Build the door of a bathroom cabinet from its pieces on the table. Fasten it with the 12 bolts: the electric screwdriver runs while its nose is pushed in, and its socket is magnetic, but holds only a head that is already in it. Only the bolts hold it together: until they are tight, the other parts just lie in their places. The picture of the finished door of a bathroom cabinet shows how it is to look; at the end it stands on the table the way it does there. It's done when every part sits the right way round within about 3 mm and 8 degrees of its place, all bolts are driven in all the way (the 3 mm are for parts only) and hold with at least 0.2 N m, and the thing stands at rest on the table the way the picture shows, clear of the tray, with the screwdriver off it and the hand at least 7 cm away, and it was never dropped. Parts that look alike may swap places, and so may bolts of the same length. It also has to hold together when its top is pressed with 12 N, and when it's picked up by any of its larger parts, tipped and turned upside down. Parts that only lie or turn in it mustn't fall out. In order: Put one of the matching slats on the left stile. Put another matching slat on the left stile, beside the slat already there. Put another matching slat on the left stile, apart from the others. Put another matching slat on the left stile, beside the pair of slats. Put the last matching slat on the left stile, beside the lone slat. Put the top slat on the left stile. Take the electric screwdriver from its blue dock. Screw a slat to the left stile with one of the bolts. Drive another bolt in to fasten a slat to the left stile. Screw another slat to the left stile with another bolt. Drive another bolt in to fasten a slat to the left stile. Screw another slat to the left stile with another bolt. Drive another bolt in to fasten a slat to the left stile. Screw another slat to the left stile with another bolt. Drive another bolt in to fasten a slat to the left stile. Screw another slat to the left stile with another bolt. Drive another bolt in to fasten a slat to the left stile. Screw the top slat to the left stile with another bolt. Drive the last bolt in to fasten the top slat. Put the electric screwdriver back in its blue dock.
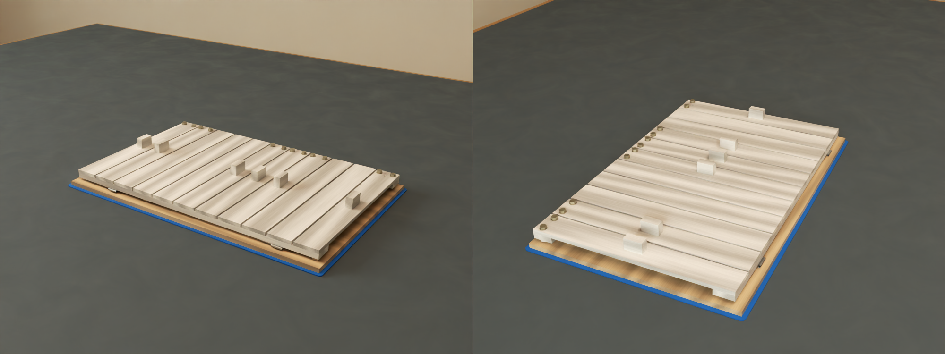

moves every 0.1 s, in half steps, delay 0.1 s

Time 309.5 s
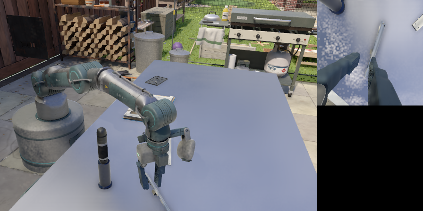C527 R503654409500600500591500541028e437589477

hold
hold
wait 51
R500496509
R505496518
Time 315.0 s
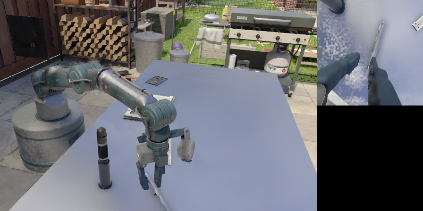C527 R503654409500600500591500541028e437589477

R513502530498498499500
R515512535
R514516528
R508516517500498500500
